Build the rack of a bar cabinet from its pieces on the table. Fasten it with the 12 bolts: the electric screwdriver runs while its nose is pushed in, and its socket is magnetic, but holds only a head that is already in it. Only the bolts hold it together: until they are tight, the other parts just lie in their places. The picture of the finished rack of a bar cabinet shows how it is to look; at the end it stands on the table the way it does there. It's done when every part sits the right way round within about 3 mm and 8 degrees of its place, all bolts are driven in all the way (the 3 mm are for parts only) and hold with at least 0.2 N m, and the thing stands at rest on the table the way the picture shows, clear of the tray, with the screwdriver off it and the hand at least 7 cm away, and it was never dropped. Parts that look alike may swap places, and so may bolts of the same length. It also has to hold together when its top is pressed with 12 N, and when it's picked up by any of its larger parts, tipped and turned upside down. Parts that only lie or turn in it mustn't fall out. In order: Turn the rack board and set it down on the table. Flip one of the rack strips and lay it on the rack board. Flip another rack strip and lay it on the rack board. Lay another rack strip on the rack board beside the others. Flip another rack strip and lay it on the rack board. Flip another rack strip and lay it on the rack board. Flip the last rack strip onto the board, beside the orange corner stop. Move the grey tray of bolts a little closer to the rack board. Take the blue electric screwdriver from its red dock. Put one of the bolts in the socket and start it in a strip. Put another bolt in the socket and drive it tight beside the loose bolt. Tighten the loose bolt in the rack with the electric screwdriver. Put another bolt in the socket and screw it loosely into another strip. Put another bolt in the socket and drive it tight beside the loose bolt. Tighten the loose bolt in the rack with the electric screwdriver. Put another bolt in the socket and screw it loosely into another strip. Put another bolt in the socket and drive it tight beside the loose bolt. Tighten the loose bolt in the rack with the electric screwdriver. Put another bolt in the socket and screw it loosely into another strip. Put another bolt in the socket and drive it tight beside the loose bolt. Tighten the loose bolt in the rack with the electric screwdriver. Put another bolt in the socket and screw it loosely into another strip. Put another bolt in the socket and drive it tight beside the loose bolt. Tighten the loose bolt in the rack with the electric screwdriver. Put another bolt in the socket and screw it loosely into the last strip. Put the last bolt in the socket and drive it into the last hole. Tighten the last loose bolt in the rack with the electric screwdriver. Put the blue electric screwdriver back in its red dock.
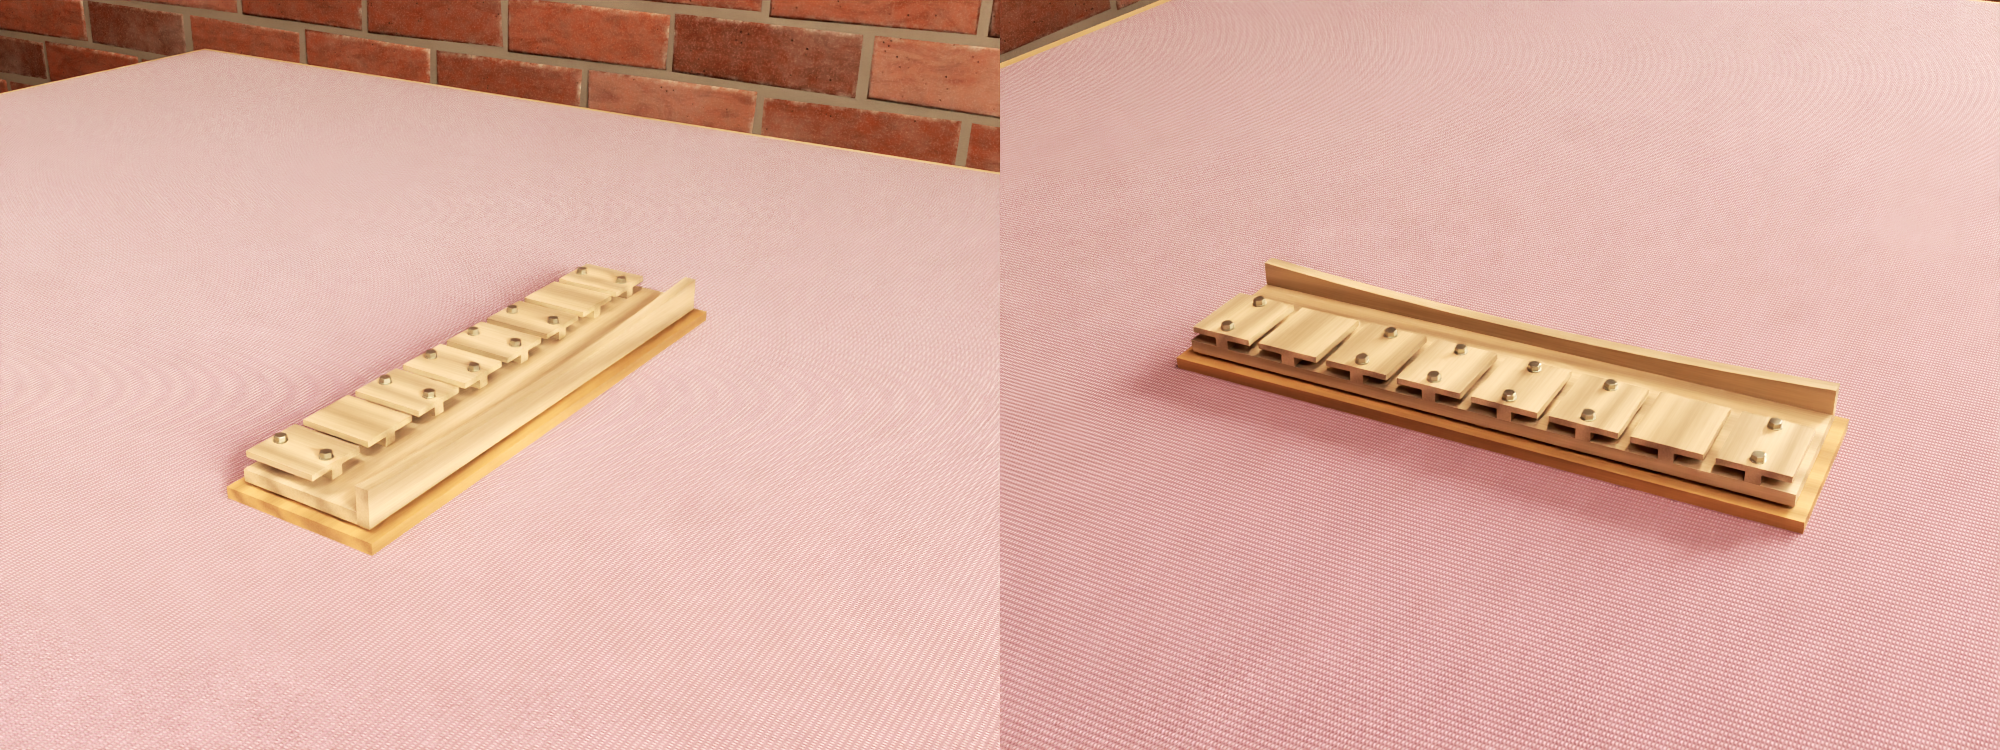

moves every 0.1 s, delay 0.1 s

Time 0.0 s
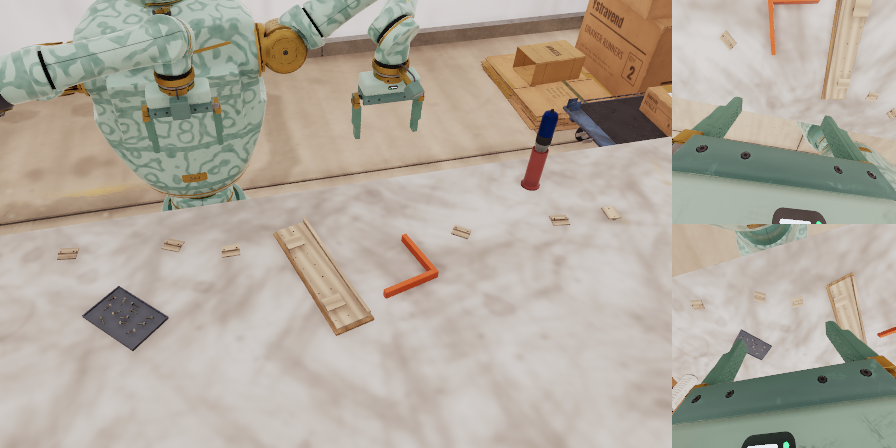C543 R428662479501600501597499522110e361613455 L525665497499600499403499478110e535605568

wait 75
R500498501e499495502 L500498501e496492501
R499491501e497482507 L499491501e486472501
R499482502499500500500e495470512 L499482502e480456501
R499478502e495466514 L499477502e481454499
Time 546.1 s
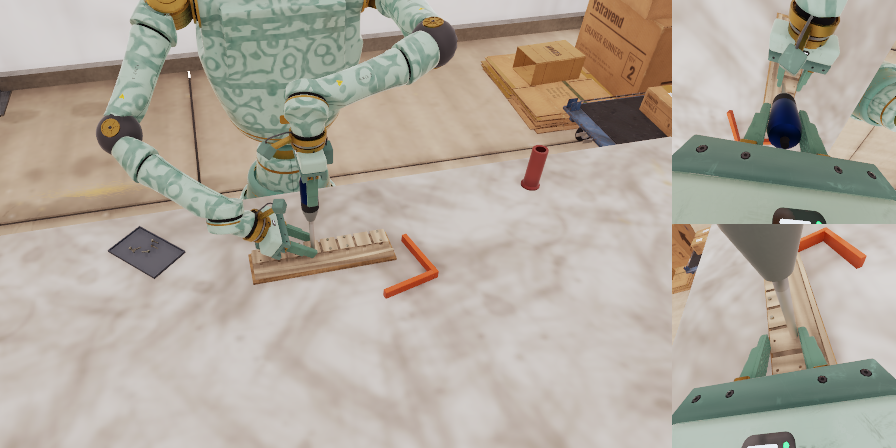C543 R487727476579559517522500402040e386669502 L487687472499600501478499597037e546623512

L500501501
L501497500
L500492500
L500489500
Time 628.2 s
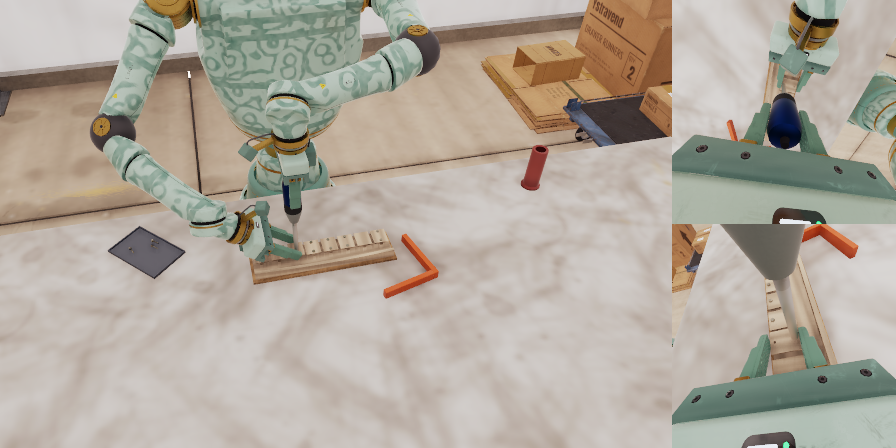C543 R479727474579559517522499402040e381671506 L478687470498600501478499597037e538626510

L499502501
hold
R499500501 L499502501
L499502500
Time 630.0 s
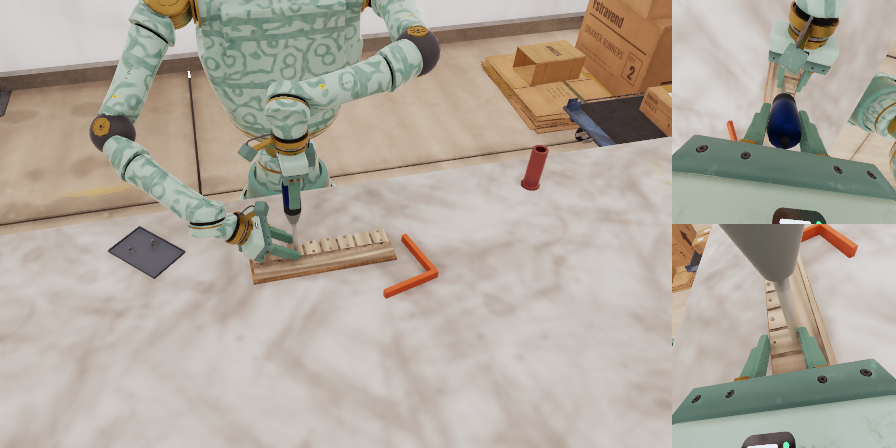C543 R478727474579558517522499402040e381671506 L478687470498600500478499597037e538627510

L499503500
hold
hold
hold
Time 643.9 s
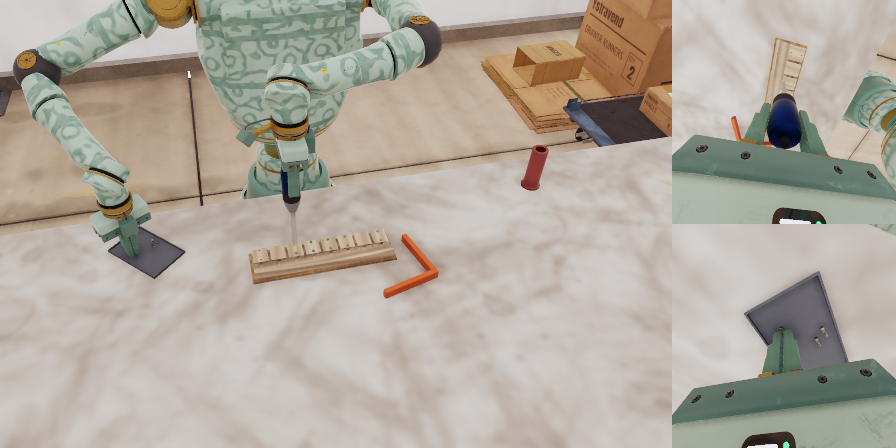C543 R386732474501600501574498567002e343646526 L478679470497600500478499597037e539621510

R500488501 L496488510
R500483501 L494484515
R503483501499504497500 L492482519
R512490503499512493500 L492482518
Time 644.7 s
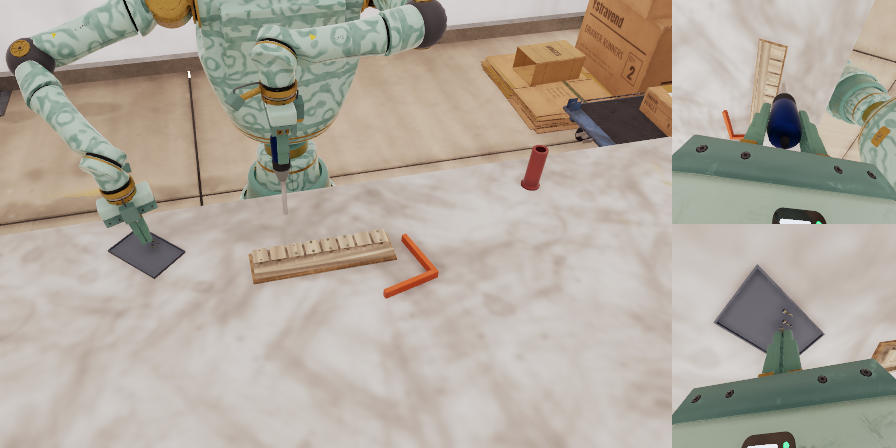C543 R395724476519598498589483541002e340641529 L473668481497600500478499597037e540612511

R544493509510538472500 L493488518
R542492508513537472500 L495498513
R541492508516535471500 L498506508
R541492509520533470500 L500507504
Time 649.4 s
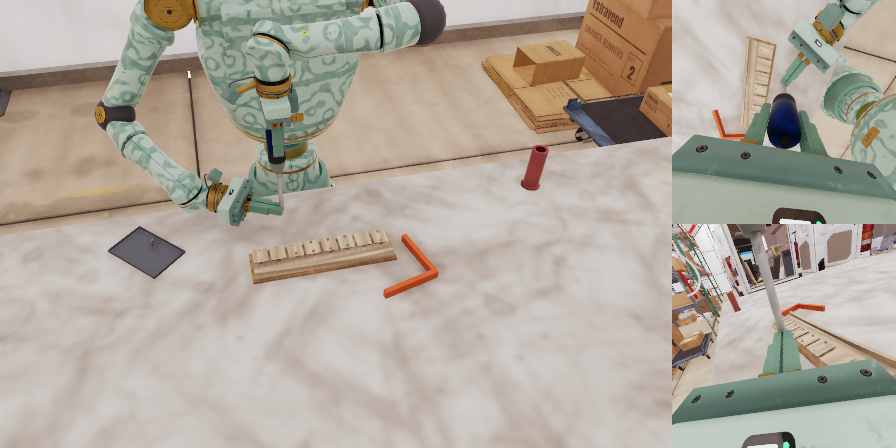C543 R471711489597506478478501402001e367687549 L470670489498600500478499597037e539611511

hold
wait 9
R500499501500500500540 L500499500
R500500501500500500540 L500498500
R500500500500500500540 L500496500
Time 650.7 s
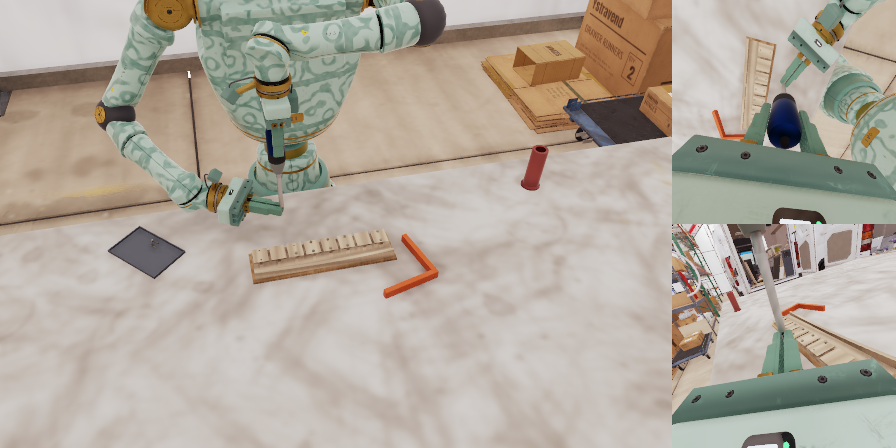C543 R471711489597506478478501402019e367687549 L470670489497600501478499597037e539611511

R498502496500500500522 L502492498
R496503493500499501500 L504490495
R499505490500495508500 L506494492
R504508488500490515500 L507501491
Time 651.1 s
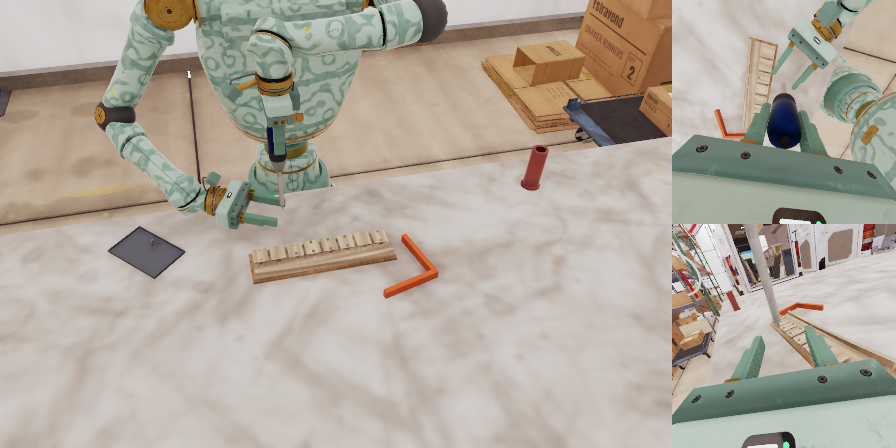C543 R470712487598507480480501402056e367687548 L471667488497600501478499597037e540610511

R506508486500488518500 L507504490
R505507487499488519500e500476451 L507505490
R504506488499487519500 L506504491
R504507488500486519500 L506505491
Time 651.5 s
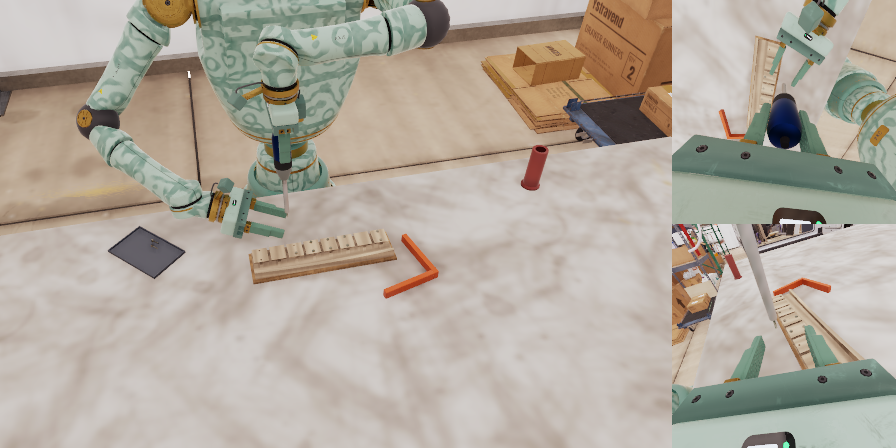C543 R472716482596529494495497400056e365678528 L474669483497600501478499597037e541612511

R504508488500486519500 L506506491
R505508487500486518500 L507508491
R506509487500490513500 L506514491
R507511489500495507500 L505520492
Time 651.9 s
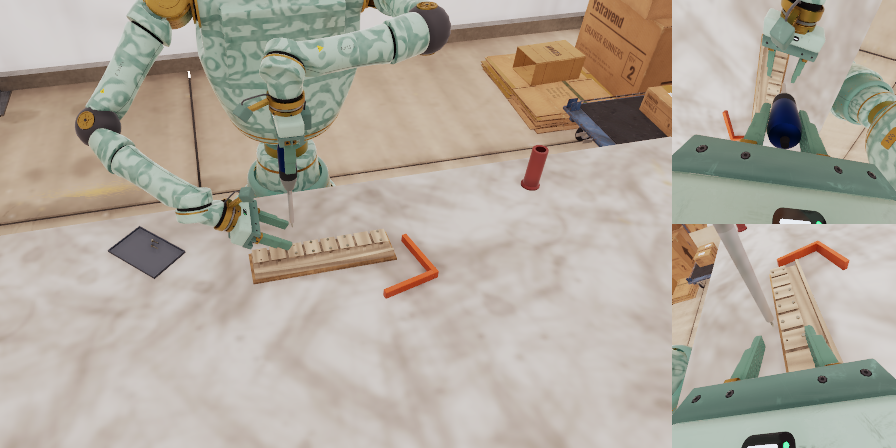C543 R474720476582556515519499402056e372670511 L477673479497600501478499597037e542615511

R505510494 L503518496
R504506499 L501511499
L500505501
R500501501
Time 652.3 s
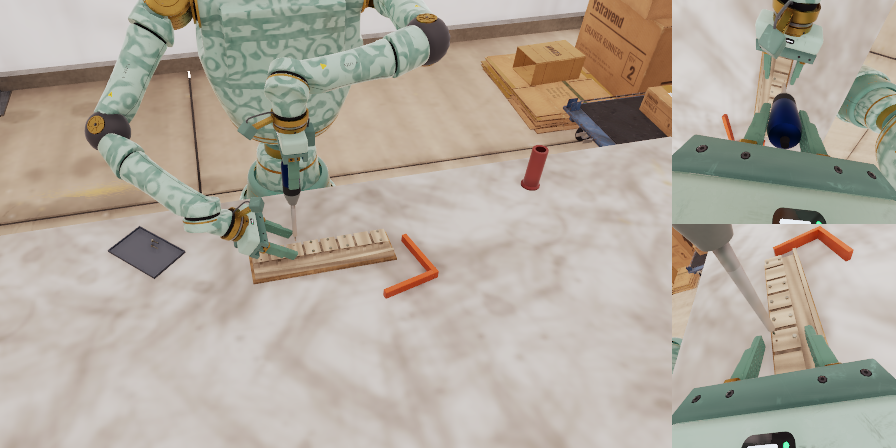C543 R476723473579559517521500402056e379670507 L478680477497600500478499597037e542621511

hold
hold
R500499501
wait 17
R500500500500500500494
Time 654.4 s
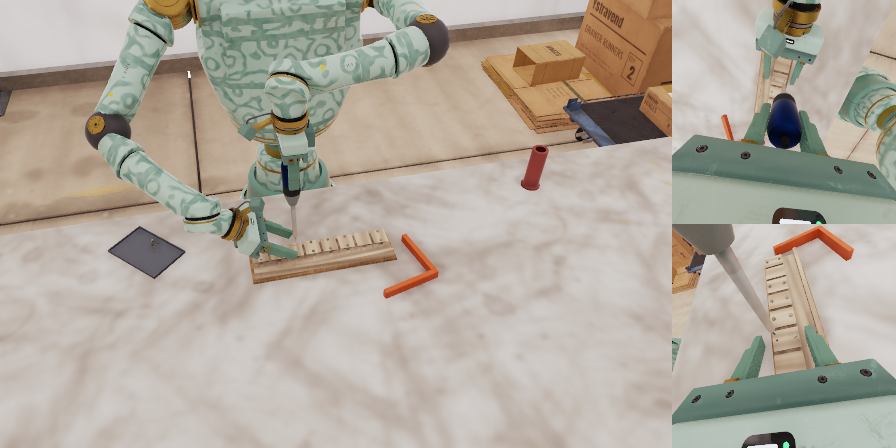C543 R476724473579559517521500402056e379671507 L478681477497600500478499597037e542621511

R502502500 L499499500
R504504501500499500497 L498500500
R504506501
R503506501 L499500501
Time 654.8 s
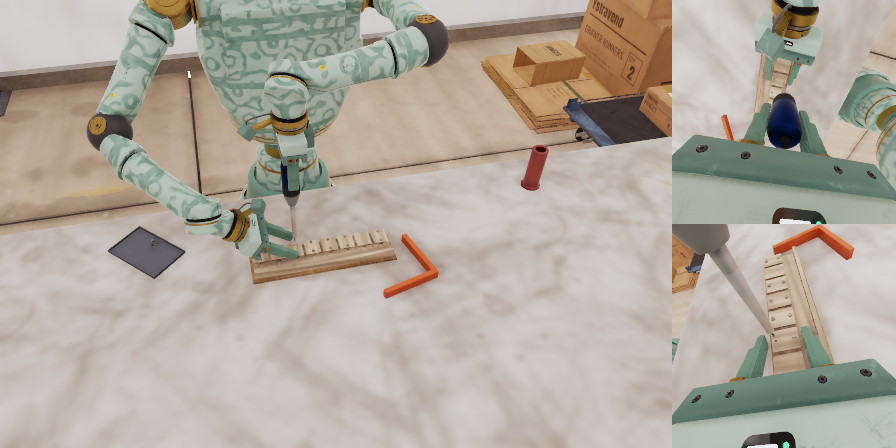C543 R477725473579559517522500402047e380671507 L477681477497600500478499597037e542621511

R501504501
hold
hold
R500499500500500501497
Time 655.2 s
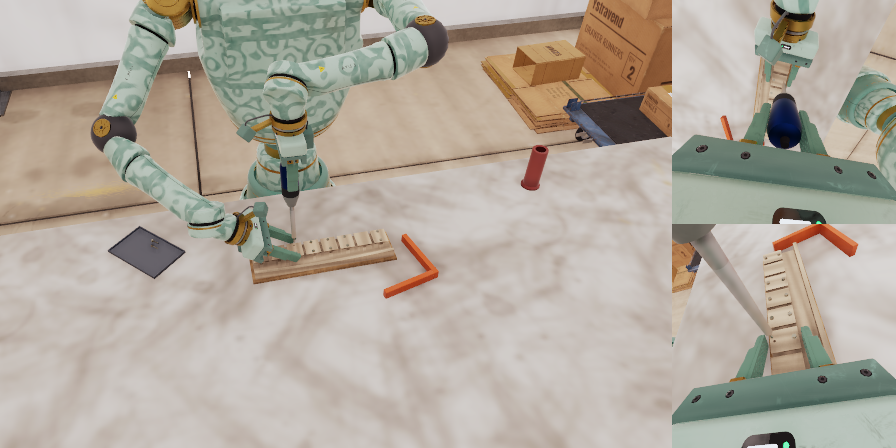C543 R478727473579559518522500402047e381672507 L477682477497600500478499597037e542622511

hold
hold
R500499501499500499496
hold
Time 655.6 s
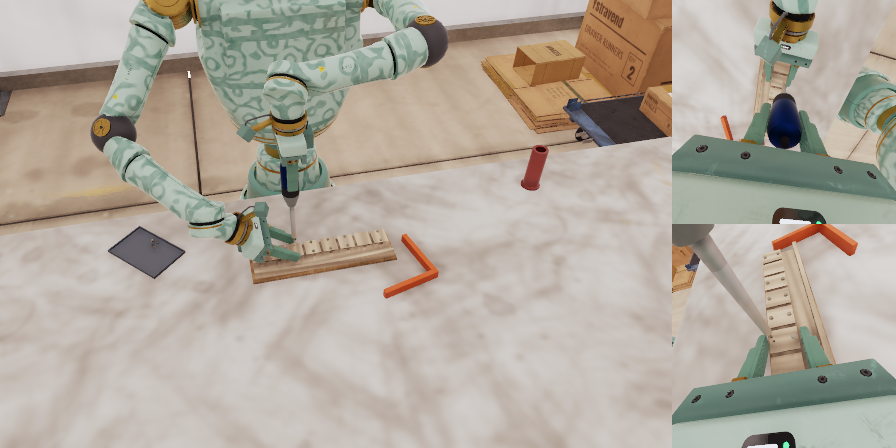C543 R478727473579559518522500402044e381672507 L477682477497600500478499597037e542622511

R500500501500500500500
R500500501500500500490
R500499500500500500460
hold
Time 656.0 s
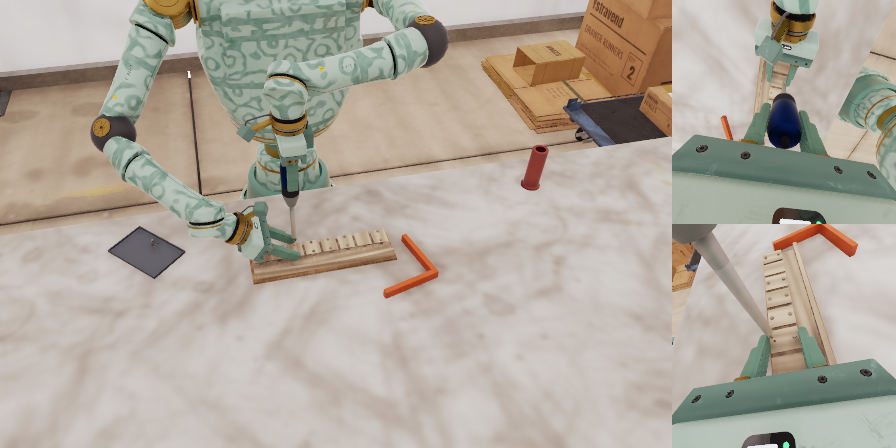C543 R478727473579559517522499402040e381672507 L477682477497600500478499597037e542622511

hold
hold
hold
hold
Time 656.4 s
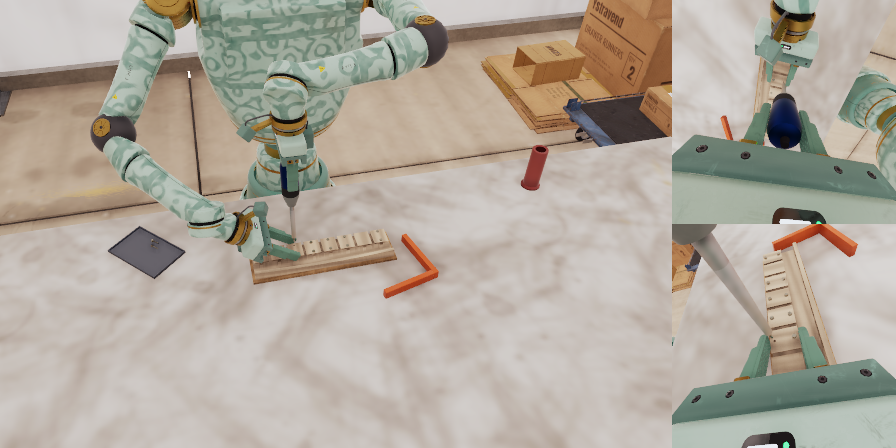C543 R478727473579559518522500402040e381672507 L477682477497600500478499597037e542622511

hold
hold
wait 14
L500500501
L499505500
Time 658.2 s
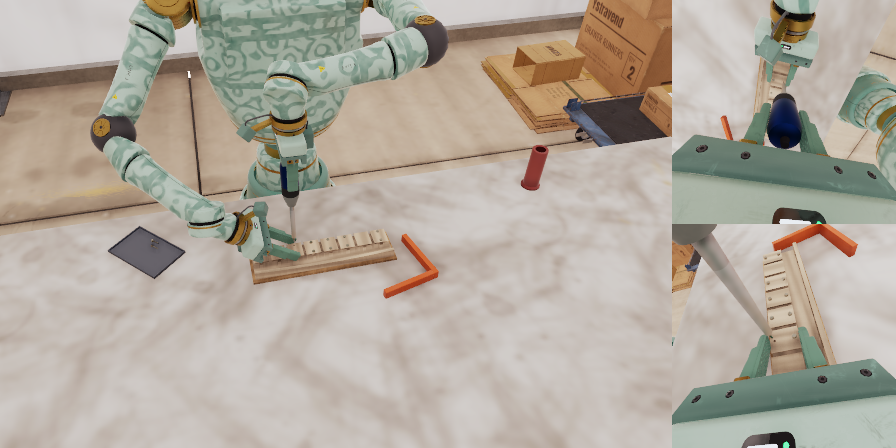C543 R478727473579559518522500402040e381672507 L477682477497600500478499597037e542622511

L499509500
L499506500
hold
hold
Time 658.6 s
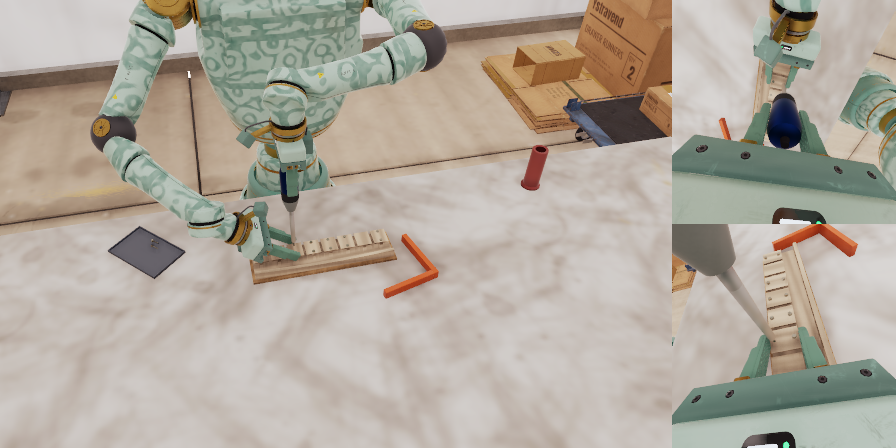C543 R478727473579559518522500402040e381672507 L477685476497600501478499597037e541624510

hold
hold
hold
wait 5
L500501501
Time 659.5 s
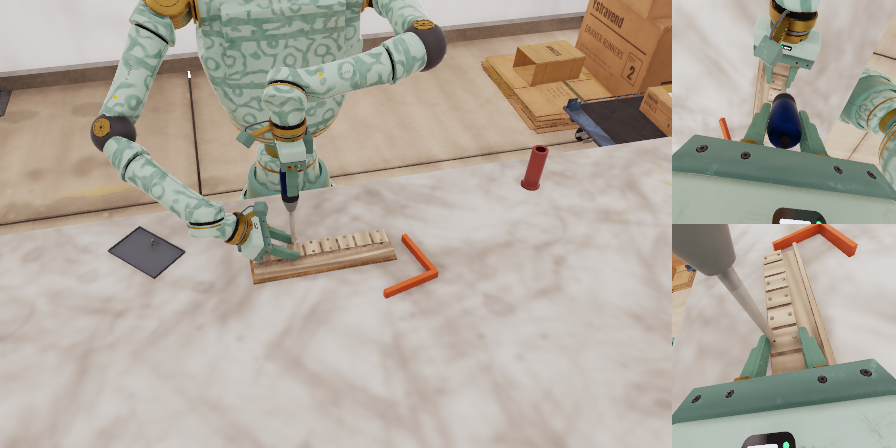C543 R478727473579559518522500402040e381672507 L477685476497600500478499597037e541624510

L500503501
L500503500
R500499501 L500502500
L500502501
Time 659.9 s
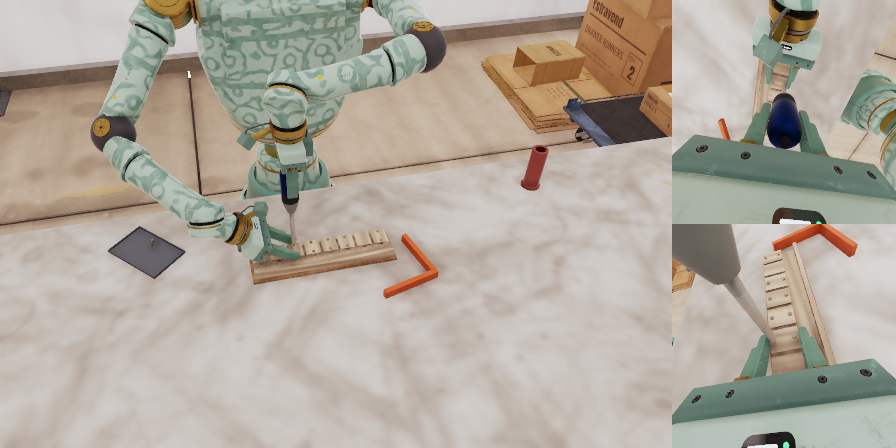C543 R478727473579559518522500402040e381672507 L477686476497600500478499597037e541625510

L500503501
hold
hold
L500502500
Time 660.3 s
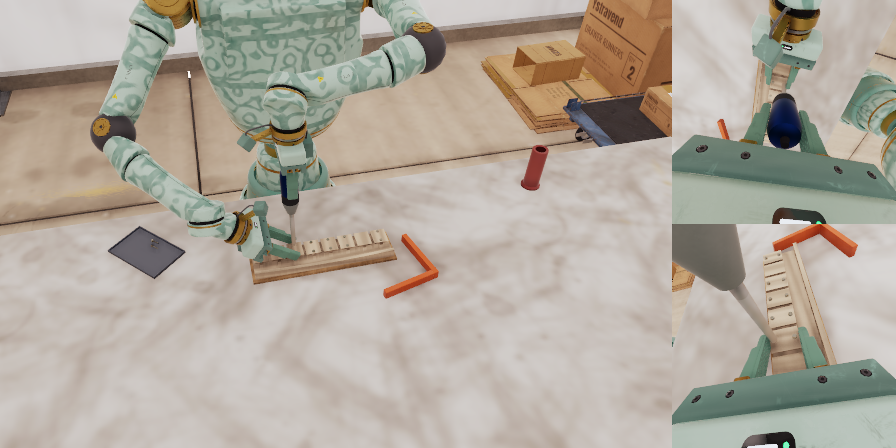C543 R478726473579559517522499402040e381672507 L477687477497600501478499597037e541625510

hold
hold
L500503501
hold
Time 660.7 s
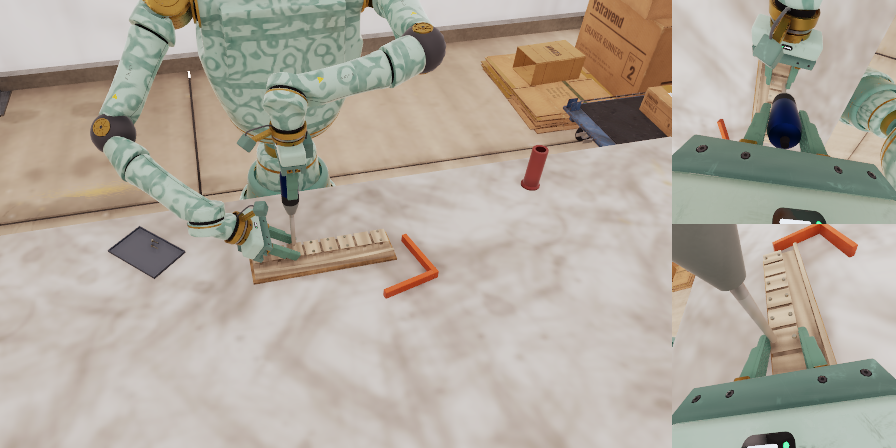C543 R478726473579559517522499402040e381672507 L477687476497600501478499597037e541625510

hold
L500502500
hold
hold
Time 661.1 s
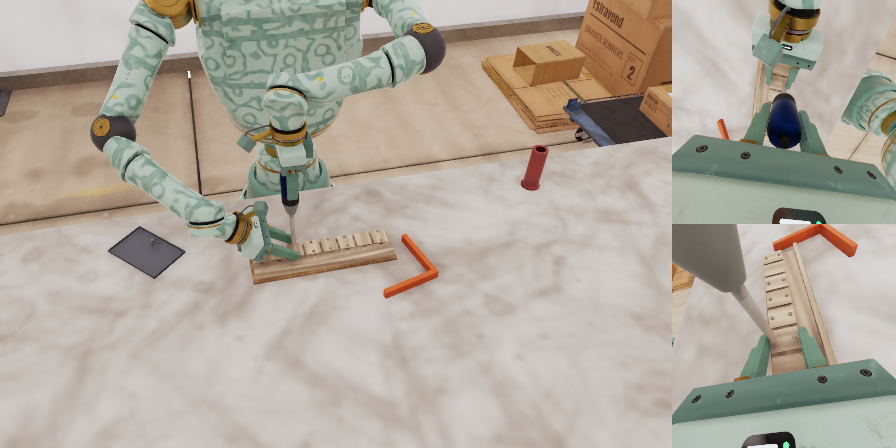C543 R478726474579559517522500402040e381672507 L477687477497600501478499597037e541625510

hold
hold
hold
hold
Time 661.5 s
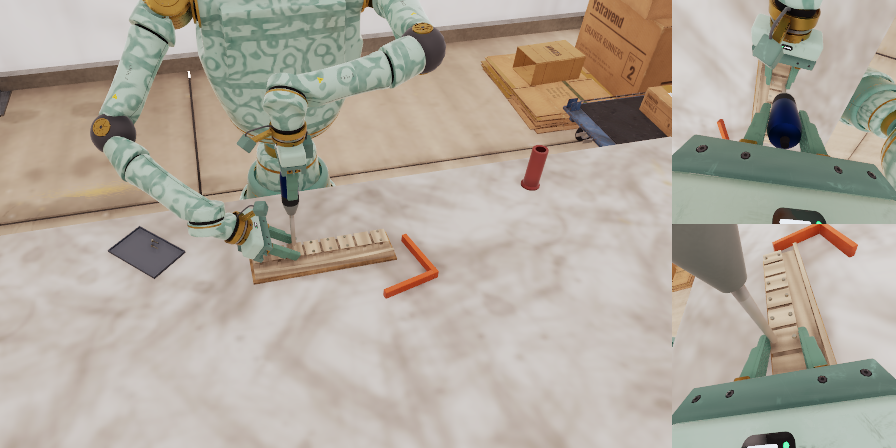C543 R478726473579559517522499402040e381672507 L477687476497600501478499597037e541625510

hold
hold
L500503500
hold
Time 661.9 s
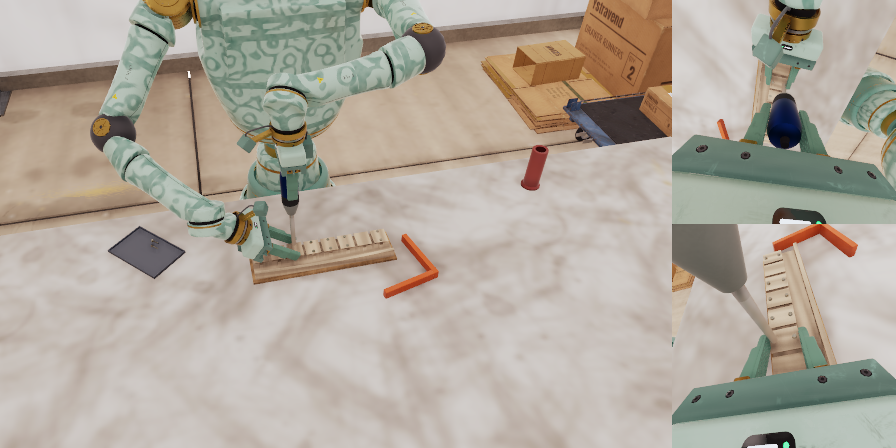C543 R478726473579559517522499402040e381672507 L477687477497600501478499597037e541625510

hold
L500503501
hold
hold
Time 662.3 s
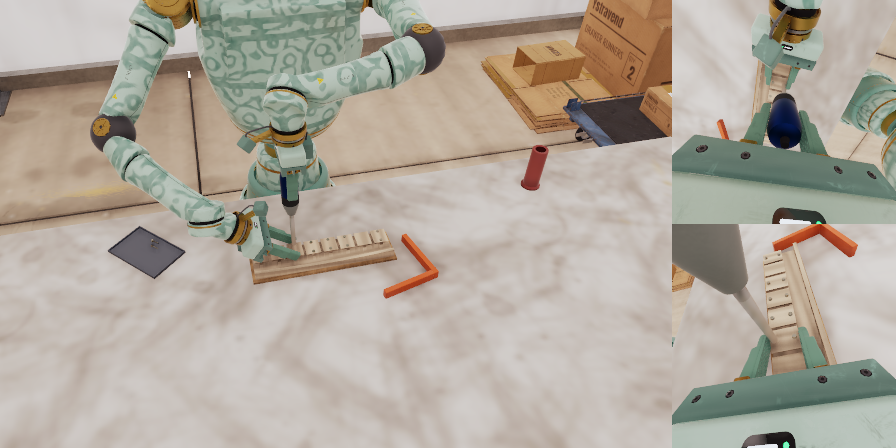C543 R478726473579559517522499402040e381672507 L477688476497600501478499597037e541626510

L500503500
hold
L500503500
hold
